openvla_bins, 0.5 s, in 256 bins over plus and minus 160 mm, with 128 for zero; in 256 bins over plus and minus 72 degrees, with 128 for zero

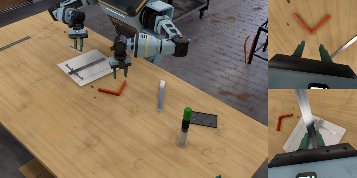R -346 -247 2078, 2 100 -5, -99 2 16, 24. L -75 -74 1848, -3 77 64, 96 -16 23, 50. Base. Camera 2036, 3 -77 -64

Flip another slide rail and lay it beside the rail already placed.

145 129 156 158 157 139 0 128 128 128 128 128 128 115 128 128 128
